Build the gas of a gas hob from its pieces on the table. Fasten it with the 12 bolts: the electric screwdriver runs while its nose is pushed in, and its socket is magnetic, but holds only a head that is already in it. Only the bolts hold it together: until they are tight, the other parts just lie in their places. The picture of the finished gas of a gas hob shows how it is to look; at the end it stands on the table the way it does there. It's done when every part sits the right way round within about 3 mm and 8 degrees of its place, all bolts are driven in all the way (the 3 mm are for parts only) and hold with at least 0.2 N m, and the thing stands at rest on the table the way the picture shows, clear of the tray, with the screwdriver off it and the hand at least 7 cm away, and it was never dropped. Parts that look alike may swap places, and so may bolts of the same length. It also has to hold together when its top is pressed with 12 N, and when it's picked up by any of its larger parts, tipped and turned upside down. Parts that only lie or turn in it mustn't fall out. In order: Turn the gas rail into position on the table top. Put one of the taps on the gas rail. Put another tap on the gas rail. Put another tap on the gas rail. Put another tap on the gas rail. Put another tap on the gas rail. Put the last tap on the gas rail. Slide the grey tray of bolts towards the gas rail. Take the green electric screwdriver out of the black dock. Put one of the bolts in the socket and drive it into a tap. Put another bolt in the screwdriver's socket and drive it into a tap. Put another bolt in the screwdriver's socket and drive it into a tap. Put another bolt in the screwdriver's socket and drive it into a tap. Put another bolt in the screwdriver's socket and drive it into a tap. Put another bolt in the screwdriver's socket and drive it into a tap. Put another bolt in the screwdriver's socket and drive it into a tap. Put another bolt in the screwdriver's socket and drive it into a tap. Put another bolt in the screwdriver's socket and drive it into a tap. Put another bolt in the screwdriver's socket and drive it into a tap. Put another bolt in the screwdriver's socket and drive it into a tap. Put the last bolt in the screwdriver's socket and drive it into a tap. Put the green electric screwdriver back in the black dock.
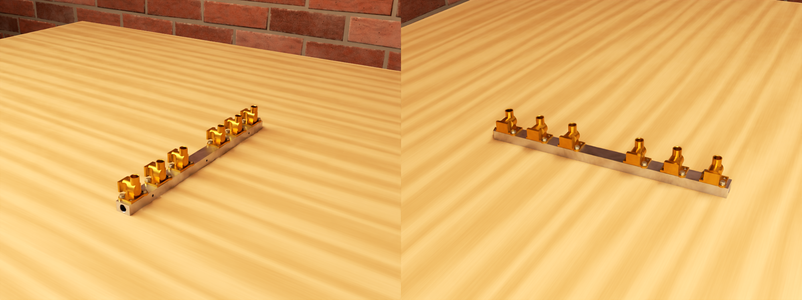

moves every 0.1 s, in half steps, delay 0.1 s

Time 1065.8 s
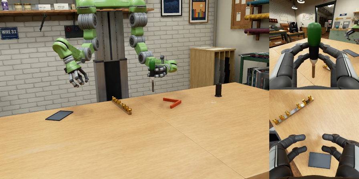C515 R422574584542591493485500401040t518472630i518528631m482528631r482472631e410537662 L527563595447499415415501553022t518518645i518481645m482481646r482518645e519553713

L571500545500482500500i499543474m499545472r499455469
L571500545499482502500i499543474m499545472r499455469
L572498545497482501500i499543474m499545472r499455469
L572500545498482499500i499543474m499545472r499455469
L574498546500482500500i499543474m499545472r499455469
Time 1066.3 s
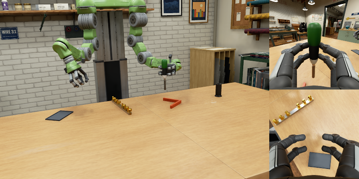C515 R422574584542591493485500401040t518472630i518528631m482528631r482472631e410537662 L546564606461499408408501539022t518518645i518481645m482481646r482518645e518555720

L574498546500482500500i499543474m499545472r499455469
L574500546500482500500i499543474m499545472r499455469
L572500545500482500500i499543474m499545472r499455469
L570500547500482500500i499543474m499545472r499455469
L570498547498482499500i499543474m499545472r499455469
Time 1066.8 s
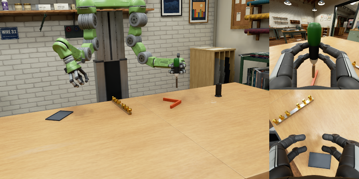C515 R422574584542591493485500401040t518472630i518528631m482528631r482472631e410537662 L566564618477500403403501523022t518518645i518481645m482481646r482518645e518555724

L569496548498482499500i499543474m499545472r499455469
L570496547500482500500i499543474m499545472r499455469
L568496546500482500500i499543474m499545472r499455469
L568496546500482500500i499543474m499545472r499455469
L570496547500482500500i499543474m499545472r499455469
